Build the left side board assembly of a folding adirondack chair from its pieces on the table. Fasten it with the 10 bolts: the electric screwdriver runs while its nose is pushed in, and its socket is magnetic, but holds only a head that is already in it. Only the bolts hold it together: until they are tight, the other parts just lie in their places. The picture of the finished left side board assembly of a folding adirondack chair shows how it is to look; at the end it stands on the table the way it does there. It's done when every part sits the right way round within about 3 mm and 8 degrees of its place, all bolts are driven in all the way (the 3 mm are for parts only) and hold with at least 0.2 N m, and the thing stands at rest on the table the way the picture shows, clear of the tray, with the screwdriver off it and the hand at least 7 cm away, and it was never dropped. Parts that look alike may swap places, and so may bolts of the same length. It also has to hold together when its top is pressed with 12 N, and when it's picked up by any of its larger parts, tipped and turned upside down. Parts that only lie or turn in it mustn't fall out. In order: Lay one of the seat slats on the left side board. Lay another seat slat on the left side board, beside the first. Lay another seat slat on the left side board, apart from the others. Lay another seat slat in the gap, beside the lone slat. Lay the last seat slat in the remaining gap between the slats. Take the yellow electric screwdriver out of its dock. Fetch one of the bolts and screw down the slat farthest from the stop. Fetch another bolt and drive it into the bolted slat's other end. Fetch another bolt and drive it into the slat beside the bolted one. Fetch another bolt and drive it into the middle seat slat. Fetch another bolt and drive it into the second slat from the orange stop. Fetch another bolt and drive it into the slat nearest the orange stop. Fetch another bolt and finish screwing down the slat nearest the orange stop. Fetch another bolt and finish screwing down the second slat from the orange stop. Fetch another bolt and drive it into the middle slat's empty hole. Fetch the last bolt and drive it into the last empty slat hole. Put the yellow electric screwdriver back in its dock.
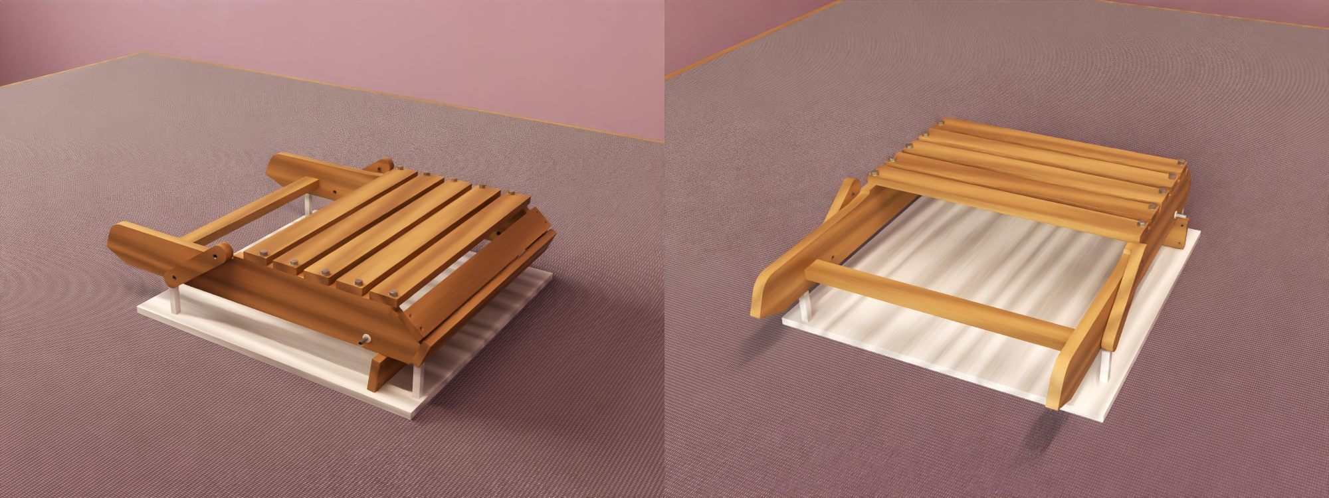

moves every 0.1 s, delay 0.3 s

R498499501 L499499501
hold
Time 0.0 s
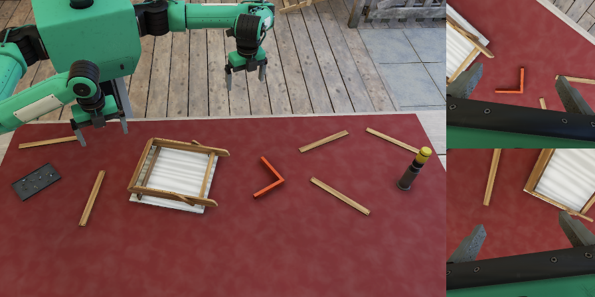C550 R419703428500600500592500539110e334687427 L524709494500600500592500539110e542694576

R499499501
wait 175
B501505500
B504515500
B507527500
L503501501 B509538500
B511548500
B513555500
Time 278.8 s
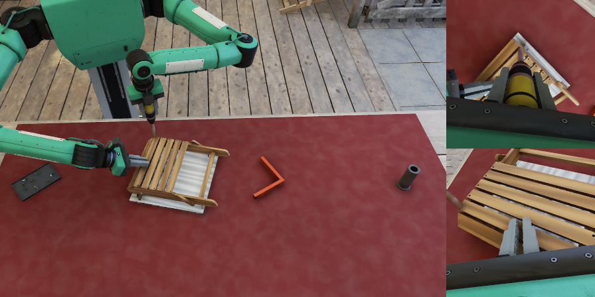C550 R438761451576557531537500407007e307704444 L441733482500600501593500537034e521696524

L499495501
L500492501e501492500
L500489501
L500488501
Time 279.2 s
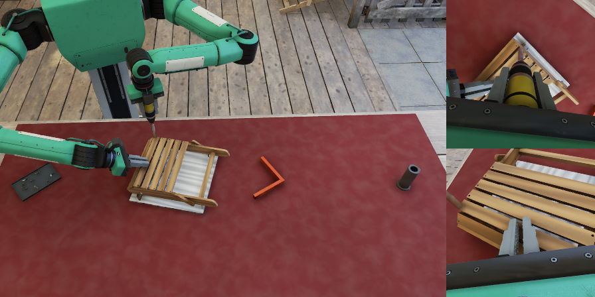C550 R438761450576557531537501407007e307705444 L441732482500600500593500537034e522692524

R499501502 L500487501
R499497502 L500488501
R497492502501501501500e500491499 L500491501
R493487501503503503500 L500494501
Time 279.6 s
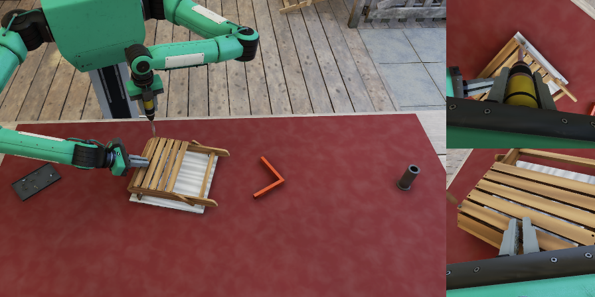C550 R438761450576557531537501407007e307705444 L441727482500600500593500537034e522688524

R487483501506507507500
R478483500511511511500 L499499501
R470482499514515514505
R463485500516519517500
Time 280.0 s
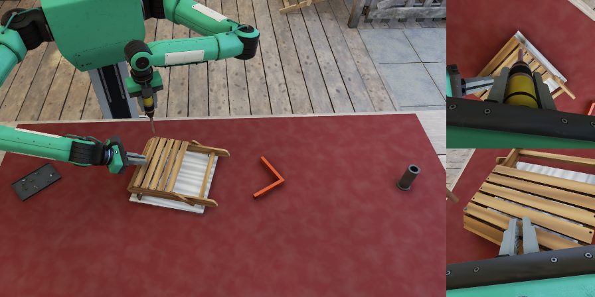C550 R435757450575559530533505406007e306701443 L441725482500600500593500537034e522687524

R460487501517521518503
R459489502517523519500
R459490502517524519500
R460492501516524518500e482470511
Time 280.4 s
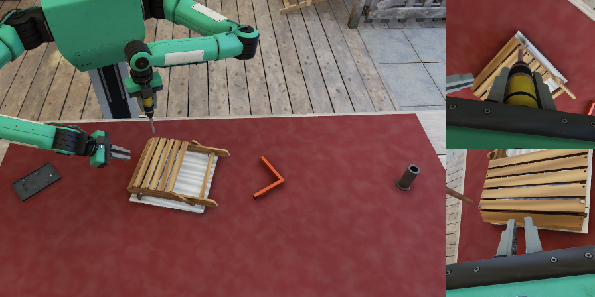C550 R422750450568569526505531405015e298685444 L441725481500600500593500537034e522687524

R460495500515525517500
R460497500513526517500
R459500501512527517500e480490513
R460502500512528517500e478501513
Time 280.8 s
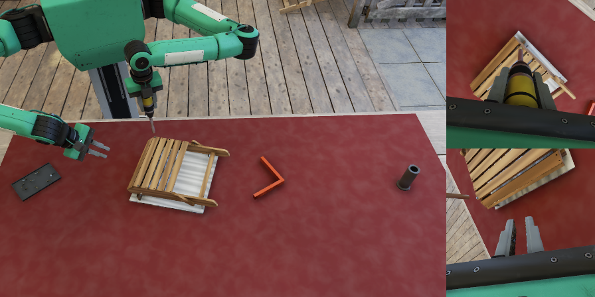C550 R404746450556580522461549422015e287671450 L441725481500600500593500537034e522687524

R459506499511529517500e478508513
R459510500509529516500e479510514
R459512499508529515500e479511514
R459514500507530515500e480513513
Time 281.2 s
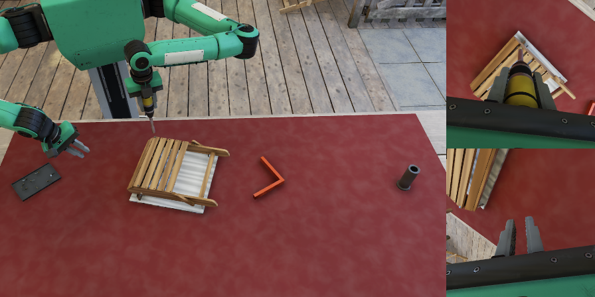C550 R386747450543589517422546457015e277666456 L441725481500600500593500537034e522686524

R459516500505531514500e481515513
R459519501504531514500 Le500502500
R459521501503531513500
R460521500502532513500e485514515
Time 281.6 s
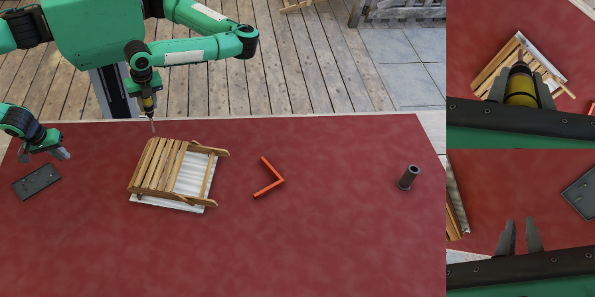C550 R368752449529595511404529502015e267671463 L441725481500600500593500537034e522687524

R460522501501532512500 Le500500500
R463523501500530511500e489510511
R468523501499526510500
R474523502499520508500e494515507
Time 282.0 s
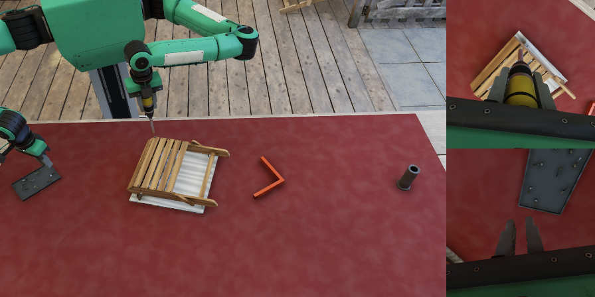C550 R349763449513599505413509548015e258678471 L441725481500600500593500537034e522688524

R483517500498513505500 Le500497500
R491512501499507503500
R497507501
R500504502
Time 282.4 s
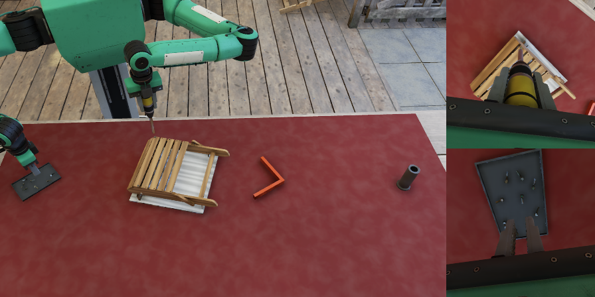C550 R336773449502600501435500576015e254682476 L441725481500600500593500537034e522688524

hold
hold
R500499501
hold
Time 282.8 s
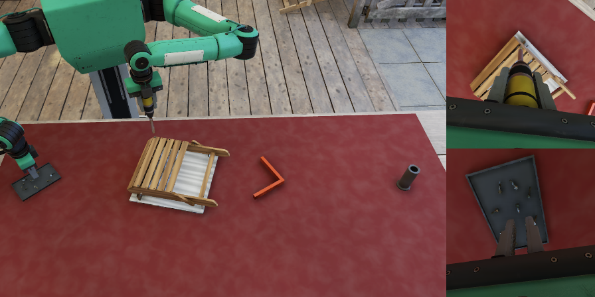C550 R335776449500600501438499578015e254684476 L441725481500600500593500537034e522687524

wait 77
R500500500500501500494
R499503500
R498506500500501500500e500505499
R497509499500501500500
R497510499500502500500
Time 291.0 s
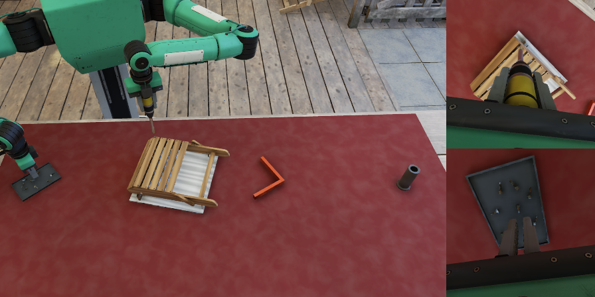C550 R334776448500600501439499579009e254684476 L441725481500600500593500537034e522687524

R499509500e502506498
R500506500 Le500501500
R500502500
R499501501
